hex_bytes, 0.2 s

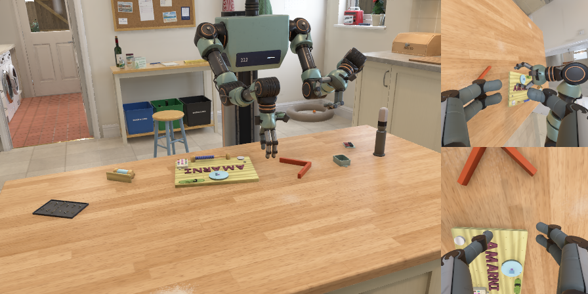R 153 510 1362, 0 100 0, 20 0 -98, 72, tips 0 -45 145, 12 44 147, -12 44 146. L 370 352 1437, -63 57 -52, -65 -76 -4, 37, tips 0 28 130, 12 -26 131, -12 -26 131. Base. Camera 617, -1 34 94, 100 4 0

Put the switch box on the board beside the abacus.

7FB8028028008008006C6800800800800800800800800800801803806800800800B548008008008008008008008008007F9AA47FF
